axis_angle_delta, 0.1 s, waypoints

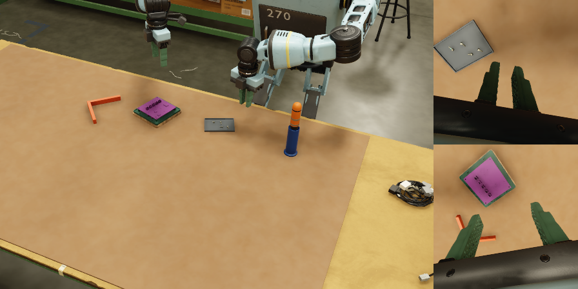R 518 -347 274, 1 0 -100, 64 77 1, 66. L 450 -46 134, 1 -1 -100, 30 95 0, 18. Base. Camera 1856 430 1161, -71 -30 -64, -39 92 2

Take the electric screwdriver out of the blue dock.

right position: 0.0 -0.1 0.0; rotation: -0.15 0.99 0.06 0.3
left position: 0.0 -0.1 0.0; rotation: 0.03 -1.00 0.08 0.5
base: 0.0 2.0 0.0
